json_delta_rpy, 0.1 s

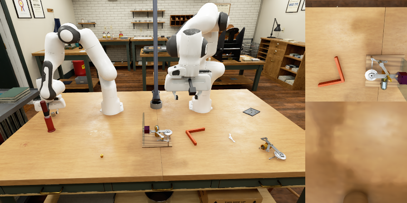R 123 -794 30, 0 0 -100, 25 -97 0, 48. L 572 115 344, 0 0 -100, 0 -100 0, 80. Camera 1300 -54 674, -90 2 -43, 2 100 -1

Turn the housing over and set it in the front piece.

{"right": {"grip": 0.10}}
